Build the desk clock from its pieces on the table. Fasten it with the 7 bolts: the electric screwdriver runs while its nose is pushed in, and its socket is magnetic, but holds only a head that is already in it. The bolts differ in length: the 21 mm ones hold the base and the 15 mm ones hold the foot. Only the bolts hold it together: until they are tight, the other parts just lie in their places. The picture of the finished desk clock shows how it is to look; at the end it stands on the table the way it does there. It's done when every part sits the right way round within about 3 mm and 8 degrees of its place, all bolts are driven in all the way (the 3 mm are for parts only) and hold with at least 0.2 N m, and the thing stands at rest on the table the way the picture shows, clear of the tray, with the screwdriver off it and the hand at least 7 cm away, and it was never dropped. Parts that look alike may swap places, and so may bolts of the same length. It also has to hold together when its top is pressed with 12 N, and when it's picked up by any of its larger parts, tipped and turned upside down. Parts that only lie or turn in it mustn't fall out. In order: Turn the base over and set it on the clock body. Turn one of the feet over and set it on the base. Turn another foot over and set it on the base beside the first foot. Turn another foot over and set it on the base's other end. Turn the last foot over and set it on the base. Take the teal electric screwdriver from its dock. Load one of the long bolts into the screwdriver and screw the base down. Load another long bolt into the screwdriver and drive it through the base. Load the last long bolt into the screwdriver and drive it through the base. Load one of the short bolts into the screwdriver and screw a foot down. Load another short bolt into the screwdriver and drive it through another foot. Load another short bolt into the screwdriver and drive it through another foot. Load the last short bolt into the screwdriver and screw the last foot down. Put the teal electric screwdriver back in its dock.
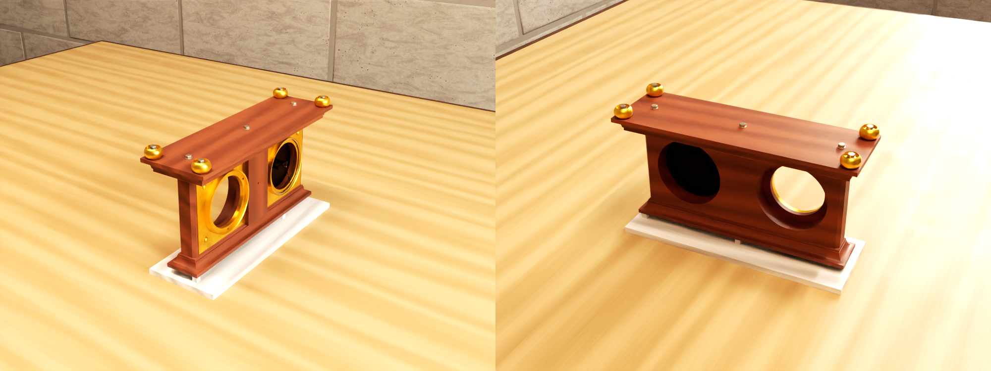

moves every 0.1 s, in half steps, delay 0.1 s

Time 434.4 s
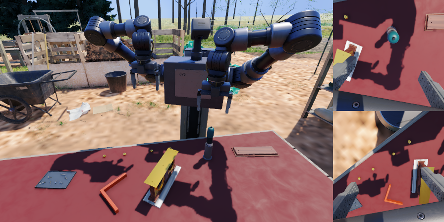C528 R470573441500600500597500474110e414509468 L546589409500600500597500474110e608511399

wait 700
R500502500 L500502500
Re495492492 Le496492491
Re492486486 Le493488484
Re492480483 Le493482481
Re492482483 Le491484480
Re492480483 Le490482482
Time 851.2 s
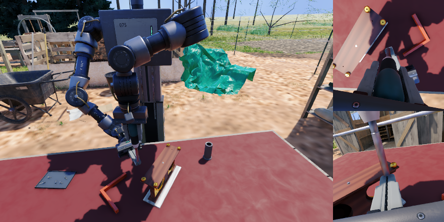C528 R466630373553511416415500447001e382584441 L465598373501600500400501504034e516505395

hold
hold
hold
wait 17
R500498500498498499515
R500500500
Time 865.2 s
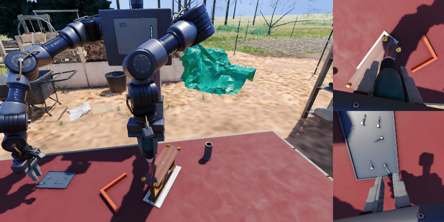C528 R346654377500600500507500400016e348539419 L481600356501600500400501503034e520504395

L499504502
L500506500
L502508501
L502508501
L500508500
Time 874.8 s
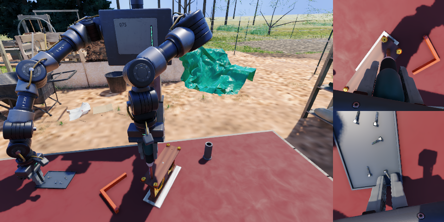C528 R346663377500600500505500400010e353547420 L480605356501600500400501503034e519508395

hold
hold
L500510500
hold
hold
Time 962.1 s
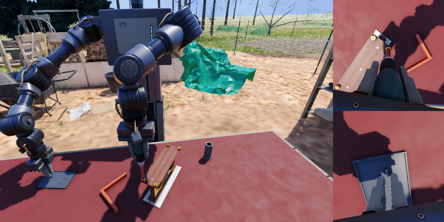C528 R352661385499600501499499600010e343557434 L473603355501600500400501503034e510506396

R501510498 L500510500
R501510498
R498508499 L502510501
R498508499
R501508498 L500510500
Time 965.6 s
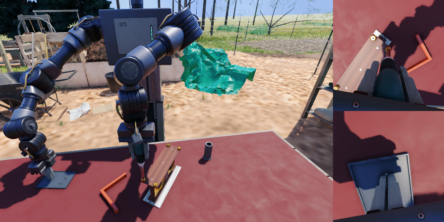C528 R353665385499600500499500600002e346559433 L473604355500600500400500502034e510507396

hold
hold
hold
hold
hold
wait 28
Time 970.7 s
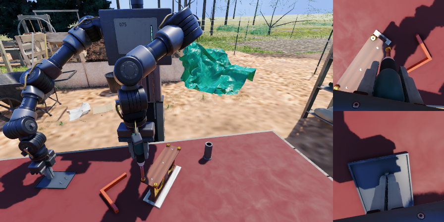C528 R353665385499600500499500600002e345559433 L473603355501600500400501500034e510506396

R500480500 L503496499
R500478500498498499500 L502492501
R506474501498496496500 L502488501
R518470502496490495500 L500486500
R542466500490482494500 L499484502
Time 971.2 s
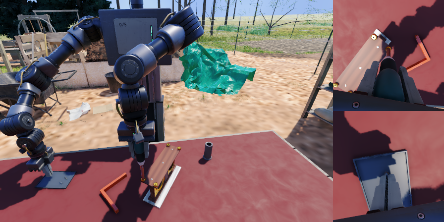C528 R354659385501600499496501600002e340556435 L473602355500600501400500498034e511505396

R572464497482470491500 L499482502
R596464496474458489500 L500478504
R608466496467450489500 L499472509
R612472498460444489500 L493468524500502500500
R615474500454440491500 L484462544500504500500
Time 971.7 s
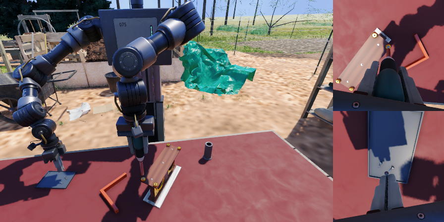C528 R376651384512597479463524590002e333555442 L472596357500600500400500499034e513501396

R616474499449436495500 L477466568500506500500
R616474499443436498500e491518530 L471468578500506500500
R616476499437436503500 L472482572
R614476497434438509500 L479500553500502500500
R612476498431442514500 L489512533
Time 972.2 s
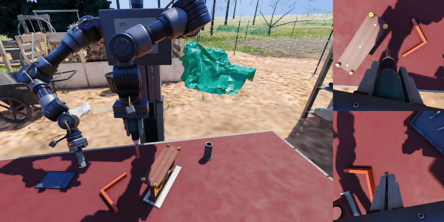C528 R404645384532580449426555539002e332560449 L466591372500600500400500502034e517496396

R613472496427446516500 L495514516
R613470496426452520500 L499508502
R613468496424456524500
R612468498426464525500 L502500501500502500500
R612468501428470526500e591562497
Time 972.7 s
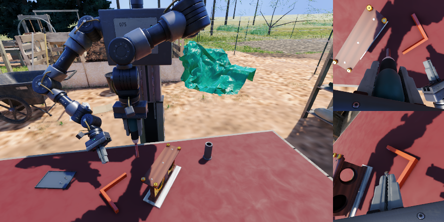C528 R431637383547548426414544474002e345575451 L465594374500600500400500503034e516498396

R610470500432478526500
R613470496437482527500
R606474488446486523500 L500498500
R601476473453490518500
R581484463468494513500
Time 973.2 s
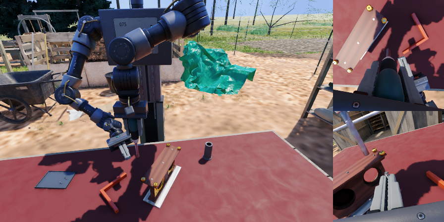C528 R457631380553518417415507448002e369586449 L466593374500600500400500503034e516497396

R557490457483498508500
R527496463
R512500477500500500500
R504500490
hold
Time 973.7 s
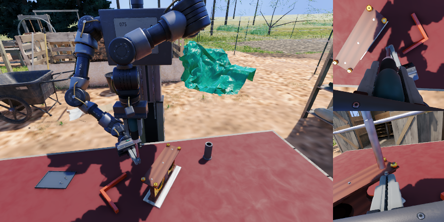C528 R465630373553514416415500447002e379586446 L465593374500600500400500503034e516497396

hold
hold
hold
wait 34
L500500500
L499502497
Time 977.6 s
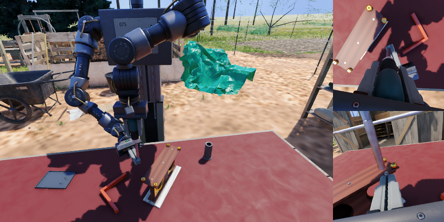C528 R465629373553514416415500447002e379586446 L466593374500600500400500503034e516498396

L499508494
L498512492
L500512493
R500498500 L500508496
L498504499
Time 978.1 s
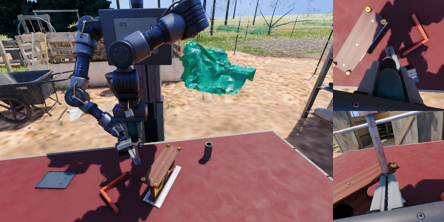C528 R465630373553514416415500447002e379586446 L465596373500600500400500503034e515500396

L499502502
R502498501 L499500502500490500500
L500500500500472500500
L502500501502458501500
L502500501501450503500
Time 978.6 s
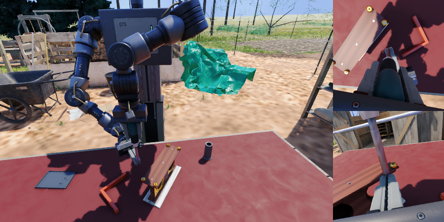C528 R465630373553514416415500447002e379586446 L465597373501600500400501492034e515501395

L502502501499462502500
L499500502500488500500
L499500502500500500500
L499500502500484500500
L499500502499462502500e506504499
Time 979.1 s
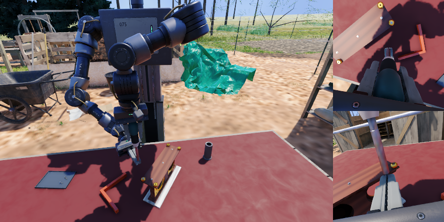C528 R466630373553514416415500447001e379586446 L466597373501600500404501473034e516503395

Re501498494 L502500501501450503500
L502500501502462501500
L501504503502490501500
L497496501500500500500
L498500503500484500500e500498500
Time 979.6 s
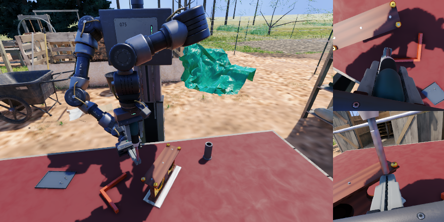C528 R466629373553514416415500447002e379586445 L466596373500600500414500450034e517504395

L500500504500462500500
L501500503502450501500e503498499
L502502501502462501500e500492500
L500500500502490501500
L497500501500500500500
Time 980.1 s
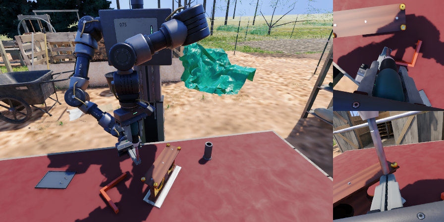C528 R466630373553514416415500447001e379586445 L466597373500600500431500428034e517503395

L499500502500484500500
L501500503499462502500
L502500501501450503500
L502502501501460503500
L500502500502488501500
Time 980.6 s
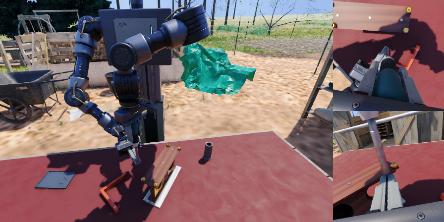C528 R466629373553514416415500447001e379586445 L466597373500600500449500414034e518505395

L497502501500508500500
L497502501500506500500
L499502502500498500500
hold
hold
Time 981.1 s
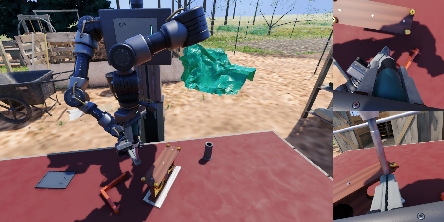C528 R465630373553514416415500447001e379586445 L466597373501600500450500413034e517505395

hold
hold
hold
hold
hold
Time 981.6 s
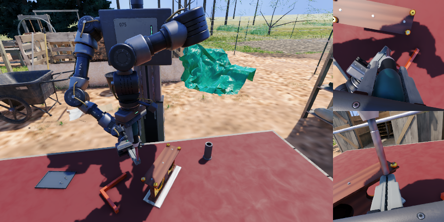C528 R466630373553514416415500447001e379586445 L466597373501600500450500413034e517505395

hold
hold
hold
hold
hold
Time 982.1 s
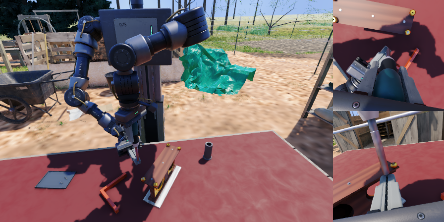C528 R466630373553514416415500447001e379586445 L466597373501600500450500413034e517505395

hold
hold
hold
hold
hold
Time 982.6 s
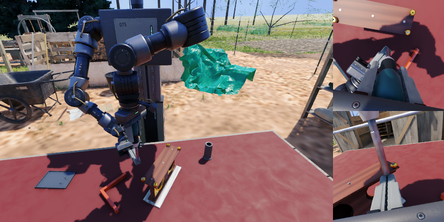C528 R466630373553514416415500447001e379586445 L466597373501600500450500413034e517505395

hold
hold
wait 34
L499498502
L501496503
hold
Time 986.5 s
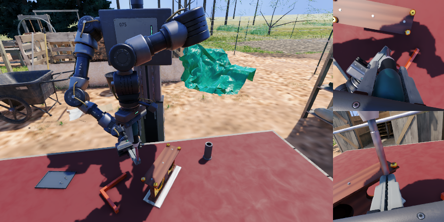C528 R466629373553514416415500447002e379586445 L466597373501600500450500413034e517505395

L502498501501498503500
L499500502502482501500e500496500
L499500502502464501500e496488500
Re503498502 L498498503500452500500
L498498503500452500500e502500501
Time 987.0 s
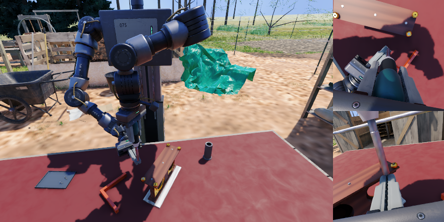C528 R466629373553514416415500447002e379585445 L466597373500600500464500407034e517504395

Re498508499 L500502504502474501500
L500496500502498501500
L498496499501494503500
L501502503502472501500
L502496501502454501500e500498500
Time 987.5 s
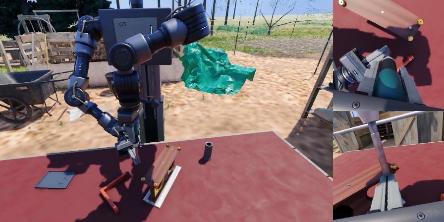C528 R465629373553514416415500447001e379586445 L466597373500600500482500402034e517504395

Re501500498 L500496500500454500500
L500496500500476500500e500494500
L499500502500498500500
L498492499499494502500
L499498502500472500500
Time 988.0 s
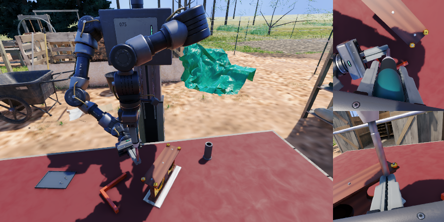C528 R466629373553514416415500447002e379586445 L466597373500600500504500400034e517504395

L501496503500454500500e503502499
L501496503500452500500e500490500
L499496502499476502500
L499496502500500500500
L499496502500494500500
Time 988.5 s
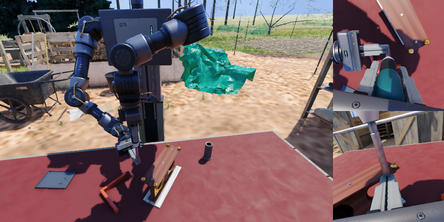C528 R466629373553514416415500447001e379586445 L466597374500600500531500405034e517503395

L499496502500472500500
L500496500501454503500e503506499
Re503498502 L500498500501452503500
L500496500500474500500
L499500502500500500500
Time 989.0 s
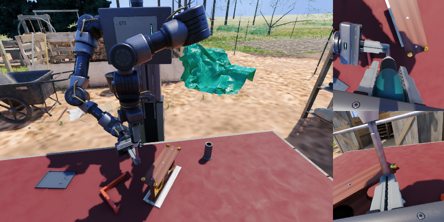C528 R466629373553514416415500447002e379586445 L466597374500600500554500416034e517506395

hold
L500498500499502502500
L500496500500496500500
hold
L500496500
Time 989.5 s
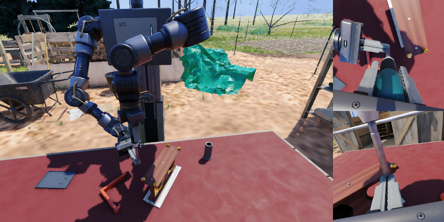C528 R466629373553514416415500447001e379586445 L466597374500600500553500415034e517505395

L500498500499500502500
hold
hold
hold
hold
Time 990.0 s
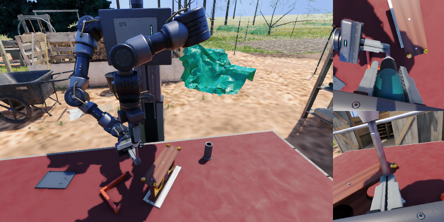C528 R466629373553514416415500447001e379586445 L466597374500600500553500415034e518505395

hold
hold
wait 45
R500500500500500500515
hold
hold
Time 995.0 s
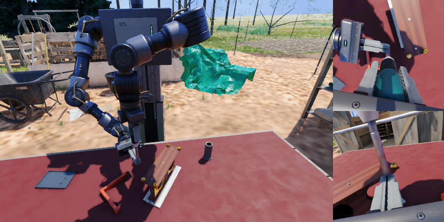C528 R466629373553514416415500447005e379586445 L466597374500600500553500415034e518505395

hold
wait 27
R499500502 L499496502
R497500505 L499492502
R495500511 L499484502e497482501
R493500515e490502505 L500476500
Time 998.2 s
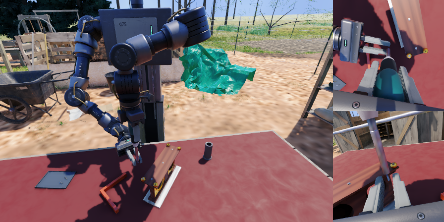C528 R465630374553514416415500447016e379586446 L466596374500600500553500415034e518504395

R491500518 L500470500e498466503
R488502519e477514502 L501472503
R483496516501500498500 L501464498
R477500519509502494500 L501466498
R460512520523504489500 L512474488e503476502
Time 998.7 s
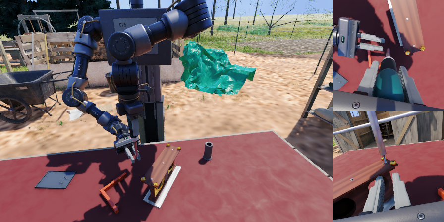C528 R462630378553515416415502447016e374587448 L466589373500600500553500415034e518497396

R432514515540508480500 L527480467
R408518509556514471500 L543492442
R395522503570522463500 L553510425
R393522498576530460500 L556522417
R398522494580536462500e410444494 L558528413
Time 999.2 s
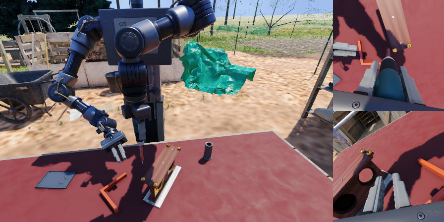C528 R441634380548541422415544471016e352579450 L475589360499600500553501415034e520497395

R404524495578540466500 L552530424
R408522493575546469500 L540532447
R409524496574552471500 L522530471
R412520495572558474500 L509520489
R411520497572562478500 L503512499
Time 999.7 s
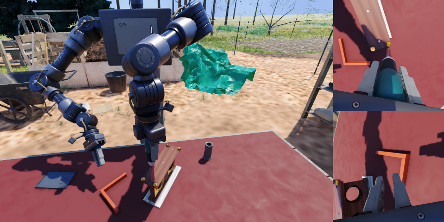C528 R418640379536573442433563539016e339567448 L484596348499600500553500415034e517504395

R412518495567566483500
R409520496566570489500e508472460
R408522497562574494500
R406520496558576498500
R401522498555578503500
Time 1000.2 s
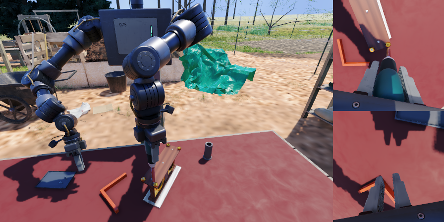C528 R395644377517594470480533592016e340562440 L484597348500600500553500415034e518504395

R399522497550578507500
R400528495545572511500
R413534496535560512500
R440540498524542510500
R467538501514526508500
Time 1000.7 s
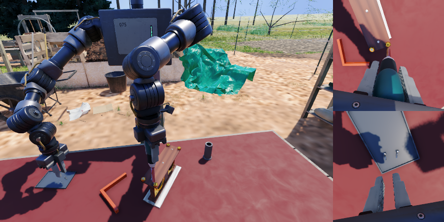C528 R374650376502600496529503596016e348559431 L484597348500600500553500415034e518504395

R489528503
hold
R502504501500500500500
hold
hold
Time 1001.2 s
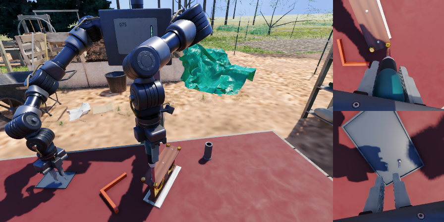C528 R372655377500600501536500593016e354560428 L484597348500600500553500415034e518504395

hold
hold
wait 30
L502498504
L505502508
L506504509
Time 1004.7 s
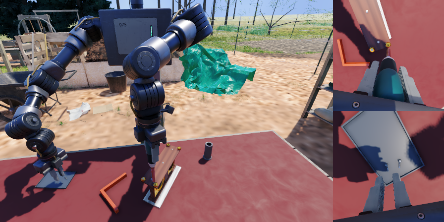C528 R372655376500600500536500593016e354560428 L484597349500600500553500415034e519504395

L506506509
L505506508
L503508507
L501506503
L499506502
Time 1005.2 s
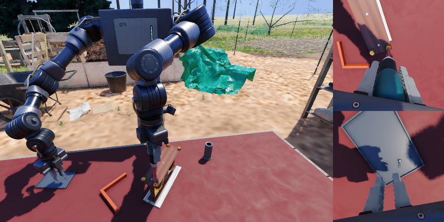C528 R372655376500600500536500593016e354560428 L485599350500600500553500415034e521505395

L499504502
L501504503
hold
L500500500
L500500500
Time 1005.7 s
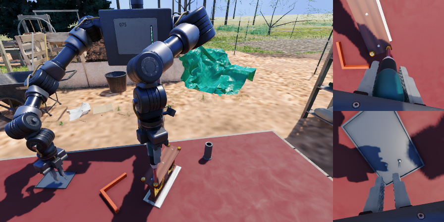C528 R372655376500600500536500593016e354560428 L485600350500600500553500415034e520506395

L502502501
L502504504
L501504503
L501504503
L500502500
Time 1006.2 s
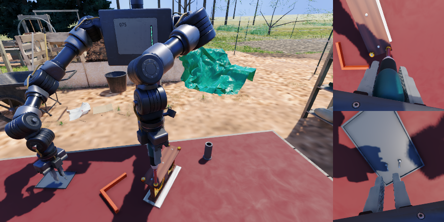C528 R372655376500600500536500593016e354560428 L485602350499600500553500415034e521507395

L502502501
L502504501
L502506501
L500498500
hold
hold
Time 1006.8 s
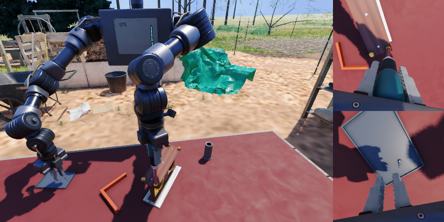C528 R372655376500600500536500593016e354560428 L485602350499600500553500415034e521507395

hold
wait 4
L502498501
L502500501
L503502499
L504502498
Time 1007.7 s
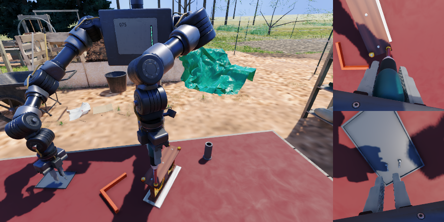C528 R372655376500600500536500593016e354560428 L486602350499600500553500415034e521507395

hold
L503502499
L503502502
L502502501
L497502501
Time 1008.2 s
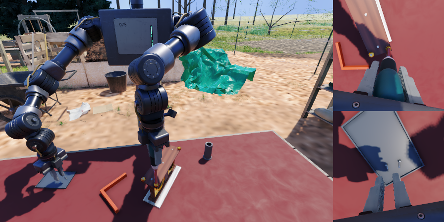C528 R372655377500600500536500593016e354560428 L486602350499600500553500415034e521507395

hold
L496504502
hold
L502502501
hold
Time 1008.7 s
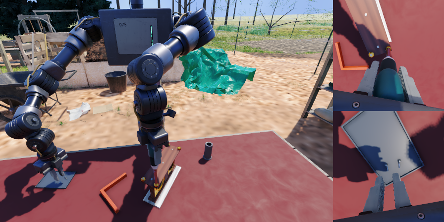C528 R372655377500600500536500593016e354560428 L486602350500600499553500415034e521507395

hold
hold
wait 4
L498502499
L497502498
hold
